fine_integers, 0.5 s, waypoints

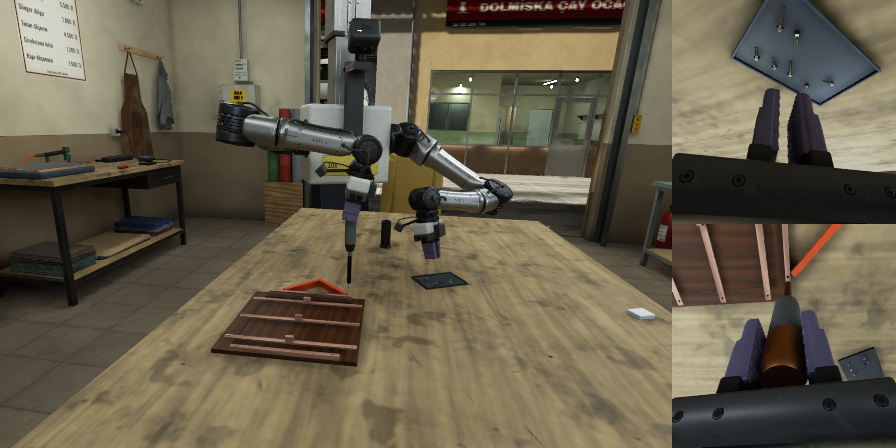R 468 -116 1007, -6 -19 -98, -96 28 0, 30. L 391 180 853, 21 13 -97, -50 87 1, 12. Base. Camera 1402 -413 1235, -93 26 -25, 26 96 2
46807,-11552,100703,17832,-23775,1812,2994,39070,18001,85259,-7511,28017,1125,1154,0,0,0

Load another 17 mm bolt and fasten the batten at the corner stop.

46837,-11556,100789,17833,-23776,1818,17,38471,18962,80114,-11317,27125,1294,1154,-5,8,-5
